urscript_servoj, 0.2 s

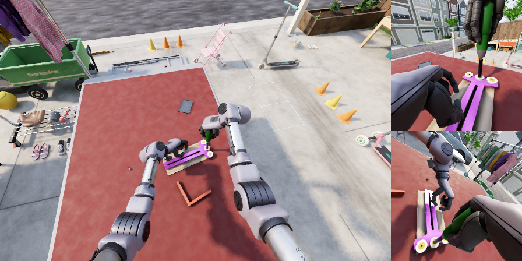R joints 47 -10 50 28 -83 -66, 640 -65 922, -1 2 -100, 29 96 2, 23, tips 16 26 124, 22 65 125, 5 64 125, -12 43 55, -28 40 51. L joints 29 -6 52 45 -52 -29, 607 58 802, -7 -54 -84, -93 33 -13, 5, tips 15 -32 109, 22 -60 109, 5 -43 74, -11 -40 66, -27 -38 60. Torso joints 528. Base. Head 0 58. Camera 229 0 1627, 53 0 -85, 0 -100 0
servoj([0.8137, -0.1762, 0.8800, 0.4910, -1.4455, -1.1593]) # right
rq_move(193) # right
set_thumb([0.016, 0.026, 0.124]) # right
set_index([0.022, 0.065, 0.125]) # right
set_middle([0.005, 0.064, 0.125]) # right
set_ring([-0.012, 0.043, 0.055]) # right
set_little([-0.028, 0.040, 0.051]) # right
servoj([0.5065, -0.0969, 0.9153, 0.7855, -0.9031, -0.5007]) # left
rq_move(242) # left
set_thumb([0.015, -0.032, 0.109]) # left
set_index([0.022, -0.060, 0.109]) # left
set_middle([0.005, -0.043, 0.074]) # left
set_ring([-0.011, -0.040, 0.066]) # left
set_little([-0.027, -0.038, 0.060]) # left
set_torso([0.528])
set_base([0.000, 0.000, 0.0000])
set_head([-0.0014, 1.0121])

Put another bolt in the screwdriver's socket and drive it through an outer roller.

servoj([0.8065, -0.1761, 0.8774, 0.4903, -1.4397, -1.1635]) # right
rq_move(232) # right
set_thumb([0.020, 0.057, 0.113]) # right
set_index([0.021, 0.049, 0.119]) # right
set_middle([0.005, 0.050, 0.119]) # right
set_ring([-0.012, 0.042, 0.056]) # right
set_little([-0.027, 0.039, 0.052]) # right
servoj([0.5032, -0.0969, 0.9209, 0.7840, -0.9052, -0.4986]) # left
set_head([0.0013, 1.0125])
